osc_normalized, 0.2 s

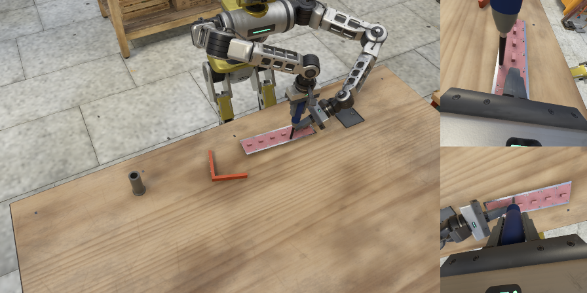R 451 4 932, 0 0 -100, 0 -100 0, 32. L 427 42 798, -6 -84 -54, -100 8 -1, 0. Base. Camera 1167 -568 1876, -56 21 -80, 35 94 0

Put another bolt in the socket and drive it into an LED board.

[0.000, 0.000, 0.000, 0.000, 0.000, 0.000, 1.00, 0.000, 0.000, 0.000, 0.000, 0.000, 0.000, 1.00, 0.000, 0.000, 0.000]
